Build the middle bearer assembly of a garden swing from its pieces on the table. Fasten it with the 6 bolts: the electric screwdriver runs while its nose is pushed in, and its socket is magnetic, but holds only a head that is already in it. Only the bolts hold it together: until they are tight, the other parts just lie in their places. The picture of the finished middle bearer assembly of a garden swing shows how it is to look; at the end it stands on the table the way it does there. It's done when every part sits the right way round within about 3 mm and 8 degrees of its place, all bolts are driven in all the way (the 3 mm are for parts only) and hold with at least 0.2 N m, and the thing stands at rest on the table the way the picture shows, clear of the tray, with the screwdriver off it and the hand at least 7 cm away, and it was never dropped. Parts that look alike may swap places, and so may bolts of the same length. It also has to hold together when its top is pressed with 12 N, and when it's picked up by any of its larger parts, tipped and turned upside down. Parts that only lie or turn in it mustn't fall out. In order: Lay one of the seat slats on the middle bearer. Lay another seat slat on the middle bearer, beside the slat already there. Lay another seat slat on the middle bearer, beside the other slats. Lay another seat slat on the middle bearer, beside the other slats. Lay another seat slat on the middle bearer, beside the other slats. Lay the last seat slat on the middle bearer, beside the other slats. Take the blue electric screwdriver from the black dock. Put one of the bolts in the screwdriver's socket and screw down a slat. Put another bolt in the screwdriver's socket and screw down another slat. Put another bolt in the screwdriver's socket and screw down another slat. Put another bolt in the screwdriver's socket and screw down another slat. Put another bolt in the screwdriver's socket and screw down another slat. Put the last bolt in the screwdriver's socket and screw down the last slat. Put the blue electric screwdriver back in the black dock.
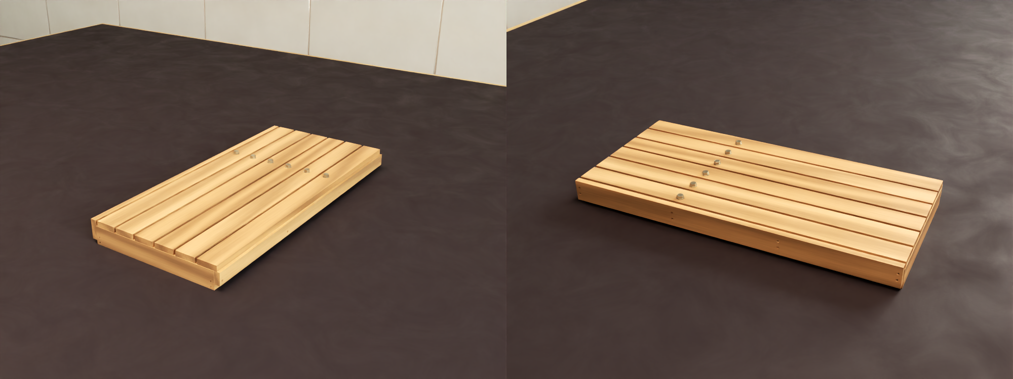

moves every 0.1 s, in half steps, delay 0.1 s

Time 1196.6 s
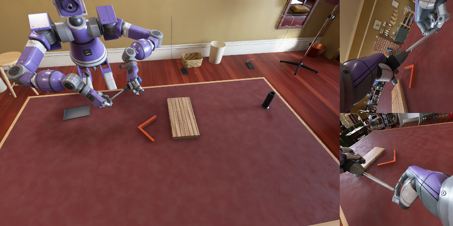C547 R415676437550568553549529417000t518541606i519554607m507545562r490543556e304638443 L457662445549581467513531594000t519432614i522426625m505457622r487439621e475632549

R500500502473516492500
R500500504473516492500
R500500504475518492500
R500500502479516494500
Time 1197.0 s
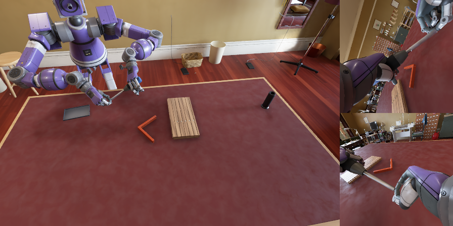C547 R415676437560573532539509408000t518541606i519554607m507545562r490543556e301642445 L457662445549581467513531594000t519432614i522426625m505458622r487439621e475633549

R500498502481512493500
hold
R500500502496502498500 Lm500506496
hold
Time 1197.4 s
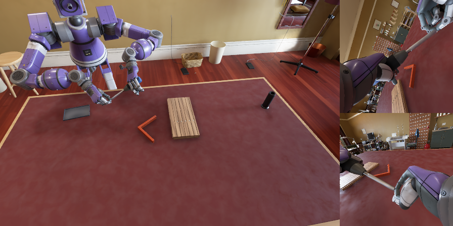C547 R415676437565574520532498405000t517541606i519554607m507545562r490543556e301647447 L457662445549581467513531594000t519432614i522426625m505458622r487439621e475633549

hold
Lm500504498
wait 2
R498502498
R492506495 Lm500505498
R483510493
R479512494e482496501
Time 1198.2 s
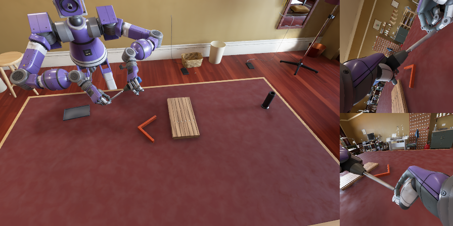C547 R414676436565574520532497405000t518541606i519554607m507545562r490543556e300647447 L457663445549581467513531594000t519432614i522426625m505458621r487439621e475633549

R484510495 Lt503480486
R494506498
Lt503480485
R500500500500500502500
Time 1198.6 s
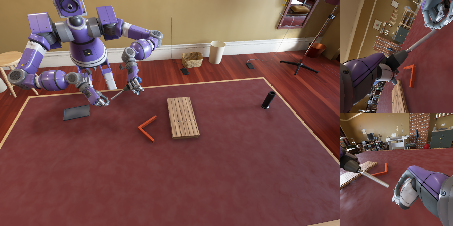C547 R411678435565574520532497405000t518541606i519554607m507545562r490543556e297647448 L457663445549581467513531594000t519433615i522427625m505458622r487439621e475633549

Lm500506497
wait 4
Lm500506496
hold
hold
Lm500504498
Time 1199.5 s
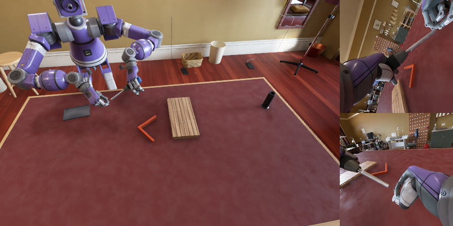C547 R411678435564574520532498405000t518541606i519554607m507545562r490543556e297647447 L457662445549581467513531594000t519432615i522426625m505459620r487439621e475633549

R504496504
R513490507
R515488507 Lm500505498
R512490505
R508492503
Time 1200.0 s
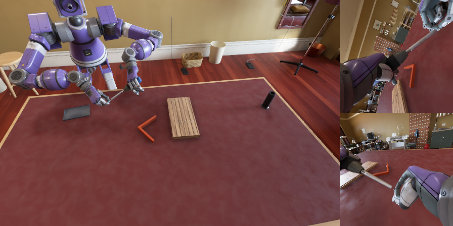C547 R414677437564574520532498405000t518541606i519554607m507545562r490543556e299647447 L457663445549581467513531594000t519432615i522426625m505458621r487439621e475633549

R506494502
hold
hold
hold
